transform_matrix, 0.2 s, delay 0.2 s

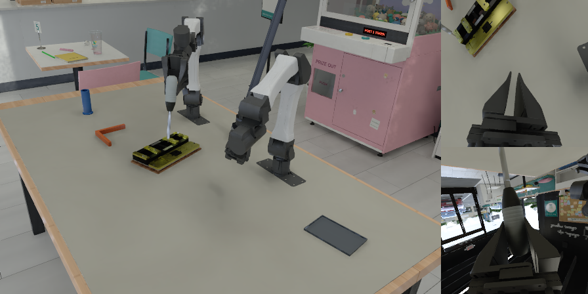R 353 39 276, 67 66 -32, -71 70 -4, 37. L 247 235 127, 8 -63 -77, -78 45 -44, 13. Camera 965 1171 723, -52 -72 -45, -82 58 3
right matrix: -0.203 -0.710 0.674 0.353 -0.253 0.703 0.664 0.039 -0.946 -0.036 -0.322 0.276; gripper: 0.037
left matrix: -0.622 -0.779 0.080 0.247 -0.639 0.446 -0.627 0.235 0.453 -0.442 -0.775 0.127; gripper: 0.013

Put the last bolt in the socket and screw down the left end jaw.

right matrix: -0.340 -0.616 0.711 0.426 -0.281 0.788 0.548 -0.004 -0.898 -0.013 -0.441 0.251; gripper: 0.027
left matrix: -0.754 -0.649 0.104 0.264 -0.605 0.624 -0.494 0.258 0.256 -0.436 -0.863 0.113
